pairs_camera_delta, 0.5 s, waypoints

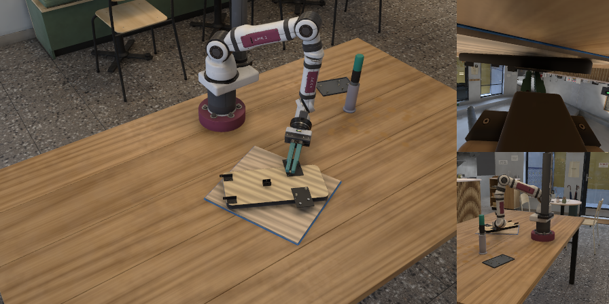R 192 51 1470, -26 84 -47, 96 18 -21, 6. Camera 1045, 0 -76 -65

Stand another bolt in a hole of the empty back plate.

position x=-2 y=+0 z=-1 rotation rx=+0.7 ry=+0.0 rz=+0.1 grip=-6
